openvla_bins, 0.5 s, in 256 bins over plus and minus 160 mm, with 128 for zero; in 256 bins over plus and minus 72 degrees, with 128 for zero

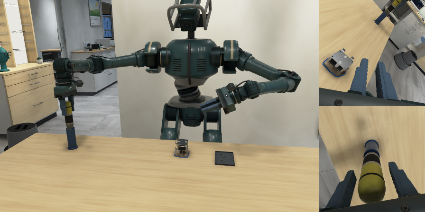R -415 22 1194, 2 96 28, -19 28 -94, 56. L 190 10 1119, -91 37 21, -12 -70 71, 15. Base. Camera 530, -3 -96 -28

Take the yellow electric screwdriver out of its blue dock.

128 129 128 128 128 128 40 128 128 128 128 128 128 34 128 128 128
